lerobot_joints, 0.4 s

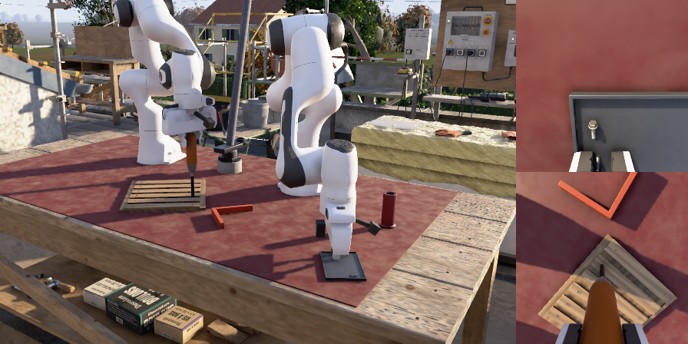R joints 28 16 29 120 -9 42 -18, 388 134 970, 2 7 -100, 99 -17 0, 34. L joints -23 35 -12 124 18 23 72, 496 699 776, 0 1 -100, 85 53 1, 16. Camera 1625 1195 1341, -80 -52 -28, -55 84 1
{"right_j1.pos": 28.3, "right_j2.pos": 16.3, "right_j3.pos": 28.6, "right_j4.pos": 119.7, "right_j5.pos": -9.4, "right_j6.pos": 42.4, "right_j7.pos": -17.7, "right_grip.pos": 43, "left_j1.pos": -23.4, "left_j2.pos": 34.9, "left_j3.pos": -12.4, "left_j4.pos": 124.0, "left_j5.pos": 17.9, "left_j6.pos": 22.6, "left_j7.pos": 71.6, "left_grip.pos": 20}

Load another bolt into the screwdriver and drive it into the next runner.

{"right_j1.pos": 28.5, "right_j2.pos": 17.2, "right_j3.pos": 28.3, "right_j4.pos": 119.9, "right_j5.pos": -10.0, "right_j6.pos": 41.4, "right_j7.pos": -17.4, "right_grip.pos": 31, "left_j1.pos": -23.4, "left_j2.pos": 34.9, "left_j3.pos": -12.4, "left_j4.pos": 124.0, "left_j5.pos": 18.0, "left_j6.pos": 22.6, "left_j7.pos": 71.6, "left_grip.pos": 20}
